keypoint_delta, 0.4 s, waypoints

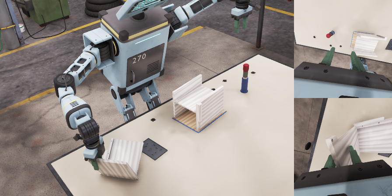R -326 1093 1077, 1 100 3, 27 -3 96, 38. L 429 790 1707, 0 100 1, -81 0 -59, 50. Base. Camera 1272, -6 57 82, 100 10 0

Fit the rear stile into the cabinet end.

R523500510505502519502495510 L501500500499500500499500500 B500500500
